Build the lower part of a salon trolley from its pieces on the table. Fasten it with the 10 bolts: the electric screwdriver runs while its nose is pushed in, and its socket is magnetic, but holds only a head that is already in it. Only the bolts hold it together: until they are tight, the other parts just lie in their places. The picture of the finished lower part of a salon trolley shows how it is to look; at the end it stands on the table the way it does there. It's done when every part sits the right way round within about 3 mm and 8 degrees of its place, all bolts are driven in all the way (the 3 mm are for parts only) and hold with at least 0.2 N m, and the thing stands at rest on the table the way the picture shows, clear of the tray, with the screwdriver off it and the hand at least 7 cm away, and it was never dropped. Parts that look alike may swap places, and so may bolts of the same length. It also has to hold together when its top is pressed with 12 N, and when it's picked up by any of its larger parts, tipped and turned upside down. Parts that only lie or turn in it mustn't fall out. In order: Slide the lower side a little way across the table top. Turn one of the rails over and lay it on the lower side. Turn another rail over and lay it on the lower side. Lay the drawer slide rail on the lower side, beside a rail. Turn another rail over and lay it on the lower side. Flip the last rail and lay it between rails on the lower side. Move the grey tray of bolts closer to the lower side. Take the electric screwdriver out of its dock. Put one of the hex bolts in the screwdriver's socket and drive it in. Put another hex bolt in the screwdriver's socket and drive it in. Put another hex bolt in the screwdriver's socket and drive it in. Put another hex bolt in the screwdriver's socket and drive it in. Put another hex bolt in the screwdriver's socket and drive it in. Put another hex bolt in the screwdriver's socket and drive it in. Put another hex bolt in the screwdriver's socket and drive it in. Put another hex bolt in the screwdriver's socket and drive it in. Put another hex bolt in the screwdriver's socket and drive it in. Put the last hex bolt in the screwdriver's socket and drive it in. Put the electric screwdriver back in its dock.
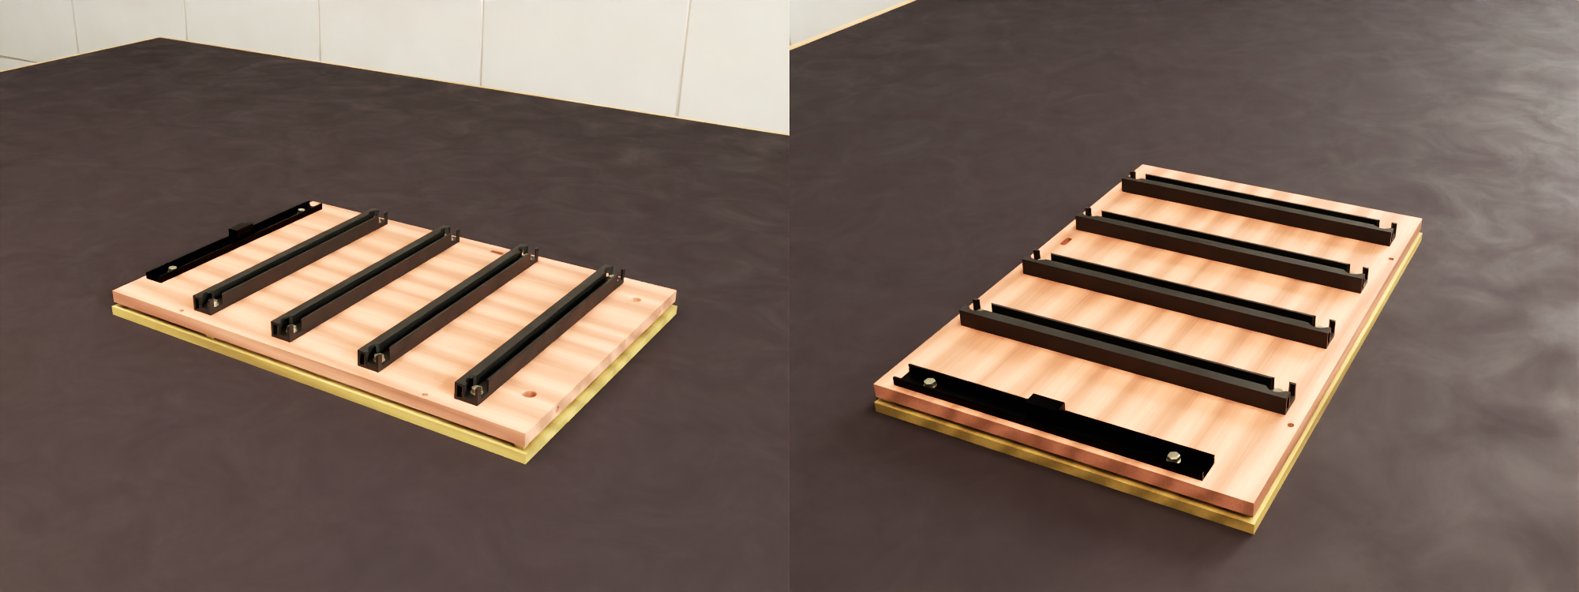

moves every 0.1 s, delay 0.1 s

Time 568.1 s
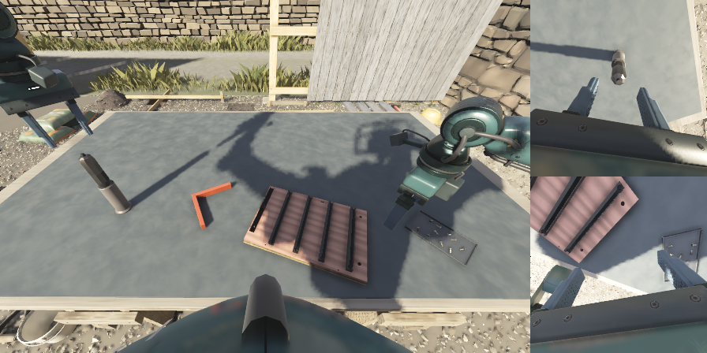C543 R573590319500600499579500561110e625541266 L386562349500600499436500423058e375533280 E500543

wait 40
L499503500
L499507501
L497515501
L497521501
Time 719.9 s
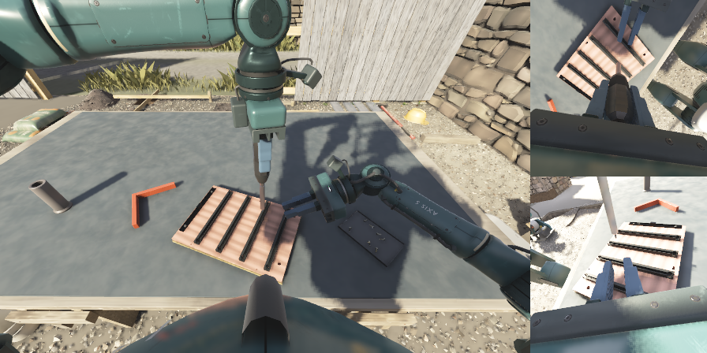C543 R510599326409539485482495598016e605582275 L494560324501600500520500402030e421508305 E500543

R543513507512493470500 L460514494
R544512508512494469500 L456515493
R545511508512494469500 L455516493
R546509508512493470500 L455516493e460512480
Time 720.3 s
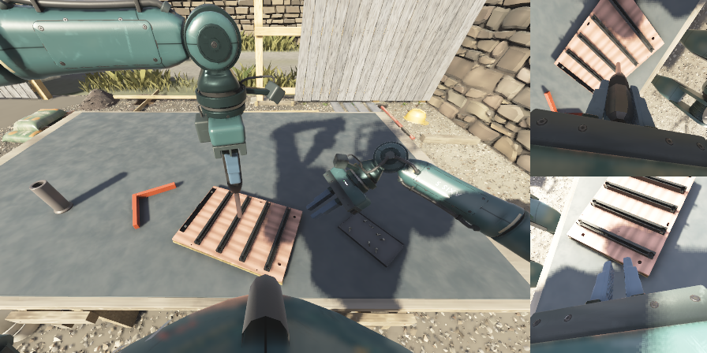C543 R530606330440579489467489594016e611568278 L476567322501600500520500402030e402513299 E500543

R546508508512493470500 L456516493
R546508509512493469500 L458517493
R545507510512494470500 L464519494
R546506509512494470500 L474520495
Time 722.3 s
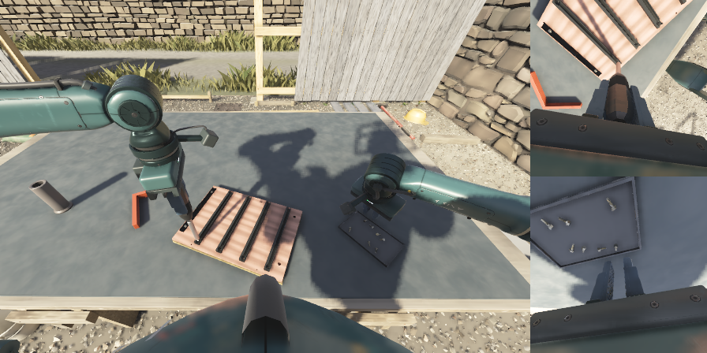C543 R572617338530593522441500581016e614561279 L453583318501600500520500402030e383523288 E500543

hold
hold
hold
hold
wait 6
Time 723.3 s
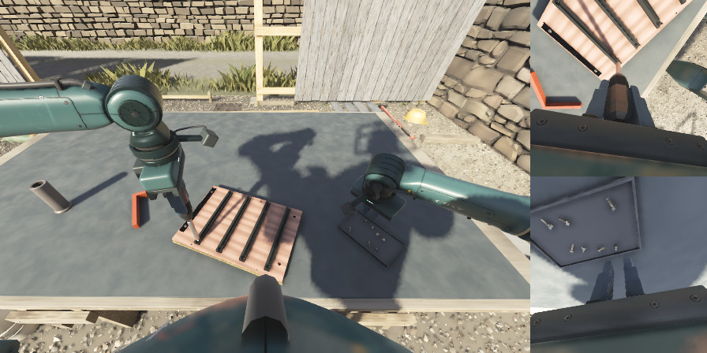C543 R572617338530593522441500581016e614561279 L453583318501600500520500402030e383523288 E500543

hold
hold
hold
hold
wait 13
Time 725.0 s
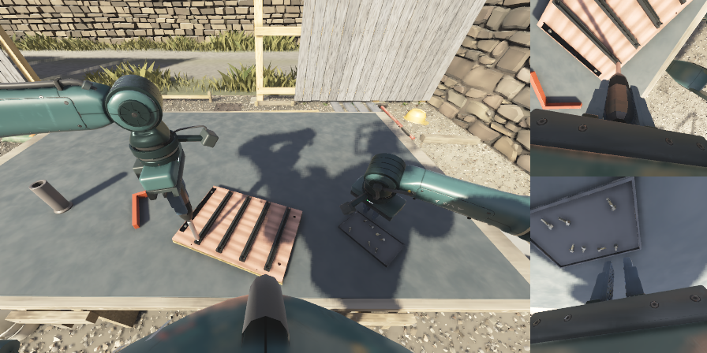C543 R572617338530593522441500581016e614561279 L453583318501600500520500402030e383523288 E500543

hold
hold
hold
hold
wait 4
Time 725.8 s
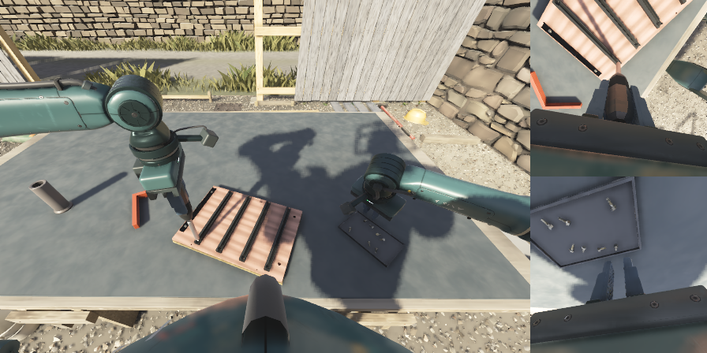C543 R572617338530593522441500581016e614561279 L453583318501600500520500402030e383523288 E500543

hold
hold
hold
hold
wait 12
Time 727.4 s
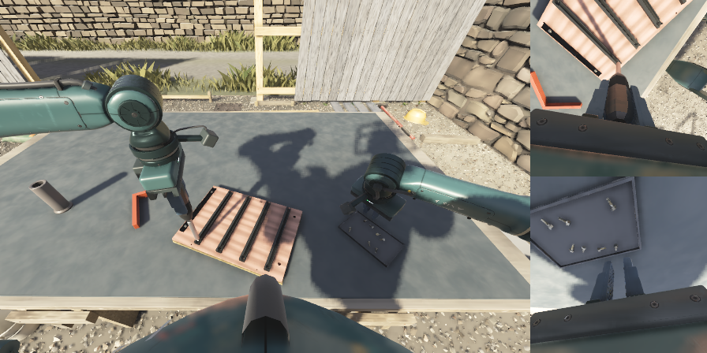C543 R572617338530593522441500581016e614561279 L453583318501600500520500402030e383523288 E500543

hold
hold
hold
hold
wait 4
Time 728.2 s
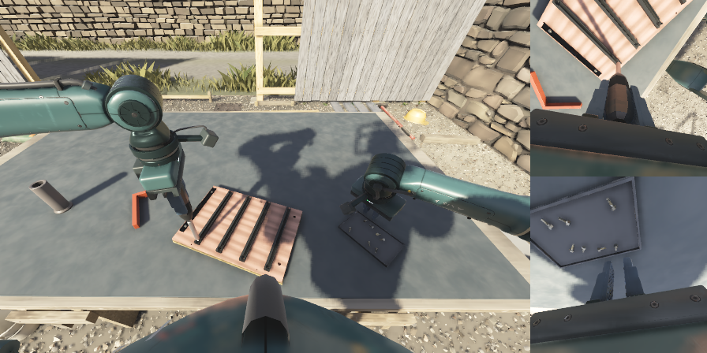C543 R572617338530593522441500581016e614561279 L453583318501600500520500402030e383523288 E500543

hold
hold
hold
hold
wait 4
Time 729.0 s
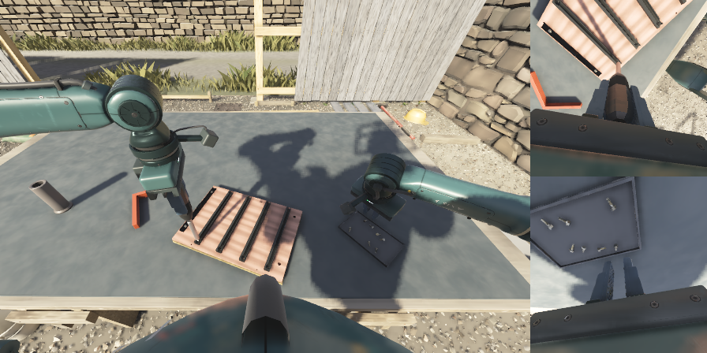C543 R572617338530593522441500581016e614561279 L453583318501600500520500402030e383523288 E500543

hold
hold
hold
hold
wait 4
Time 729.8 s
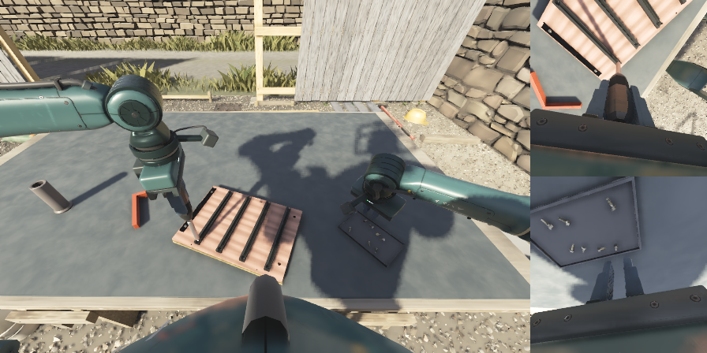C543 R572617338530593522441500581016e614561279 L453583318501600500520500402030e383523288 E500543

hold
hold
hold
hold
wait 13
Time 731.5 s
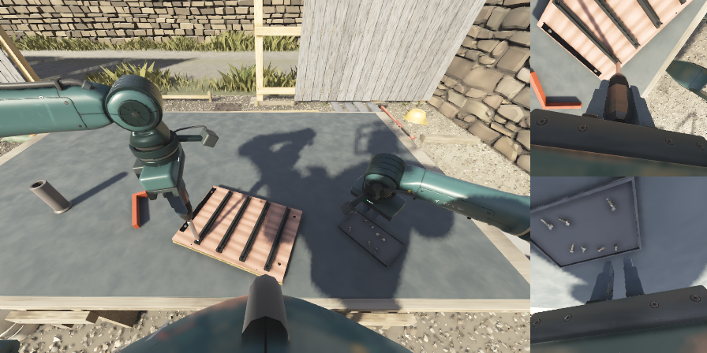C543 R572617338530593522441500581016e614561279 L453583318501600500520500402030e383523288 E500543

hold
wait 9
L500500500
hold
L501501500
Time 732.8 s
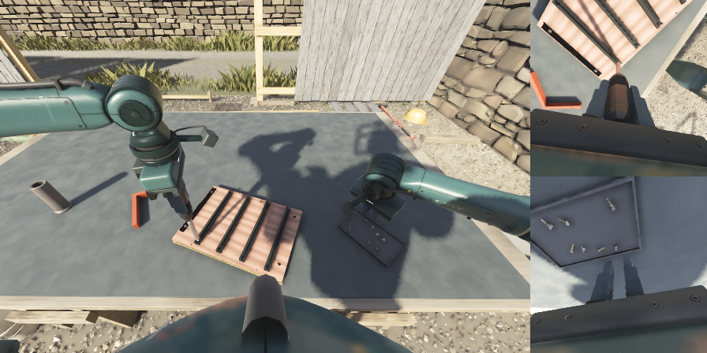C543 R572617338530593522441500581016e614561279 L453583318501600500520500402030e383523288 E500543

L501503500
L500504500
L500503499
L500502499
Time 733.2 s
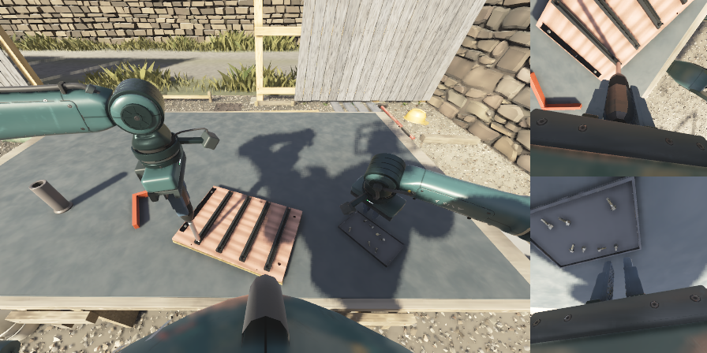C543 R572617338530593522441500581016e614561279 L453584318501600500520500402030e384523288 E500543

hold
hold
hold
L500499500
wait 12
R500500500500501500500
R499500499500504501500
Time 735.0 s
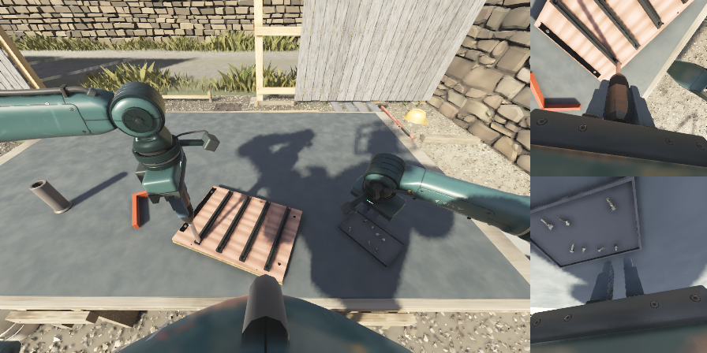C543 R572617338530593522441500581016e614561279 L453585318501600500520500402030e384524288 E500543

R498500499501509503500
R497500498502515506500
R496501498502521508500
R495501497503525510500
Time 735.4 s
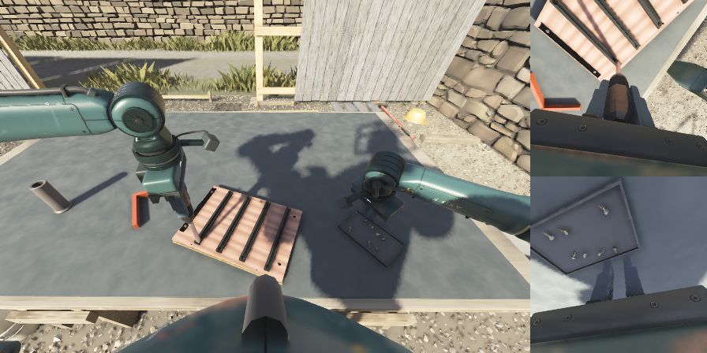C543 R571617337528594519455495589016e614562279 L453585318501600500520500402030e384524288 E500543

R494500497503528511500
R494500496502529511500
R494501496502530510500
R495501497501530509500
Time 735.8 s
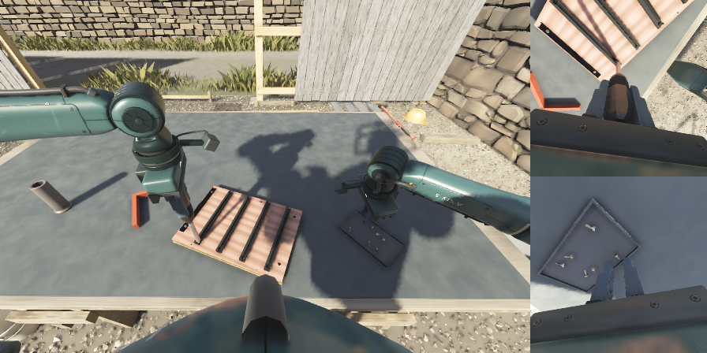C543 R569617336520597513495488599016e613564278 L453585318501600500520500402030e384524288 E500543

R494501497501530509500
R494500497500530509500
R494501496499530508500
R494500496499530508500
